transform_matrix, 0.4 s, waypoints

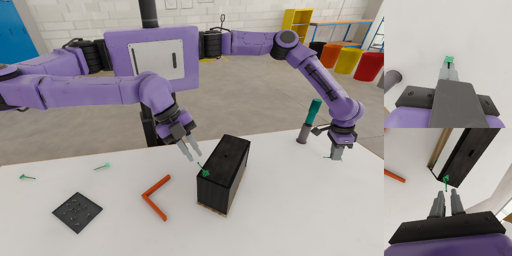R 471 13 994, 32 38 -87, 1 92 40, 18. L 516 605 819, 15 13 -98, 82 -58 5, 4. Base. Camera 824 -102 1334, -79 25 -56, 33 94 -4
right matrix: -0.948 0.007 0.318 0.471 0.133 0.916 0.379 0.013 -0.289 0.402 -0.869 0.994; gripper: 0.018
left matrix: 0.559 0.816 0.148 0.516 0.807 -0.577 0.128 0.605 0.190 0.048 -0.981 0.819; gripper: 0.004
base: 0.000 0.000 0.000

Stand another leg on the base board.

right matrix: -0.863 -0.447 0.234 0.475 -0.351 0.865 0.358 0.054 -0.362 0.227 -0.904 1.024
left matrix: 0.362 0.916 0.169 0.512 0.909 -0.307 -0.283 0.501 -0.207 0.256 -0.944 0.859; gripper: 0.000
